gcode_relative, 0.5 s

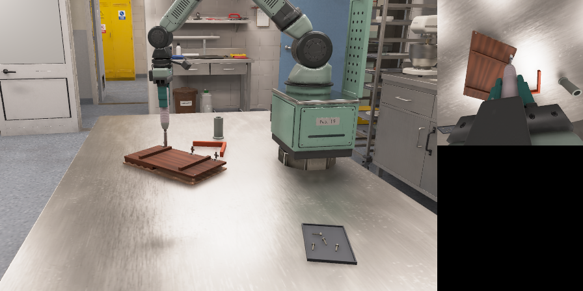R 482 -141 193, -2 0 -100, -24 -97 0, 32. Camera 513 1210 443, -16 -94 -29, -99 16 0

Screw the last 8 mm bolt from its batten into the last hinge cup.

G91 G1 X16.7 Y15.9 Z1.2 A-5.6 B5.7 C-0.2 S0.5
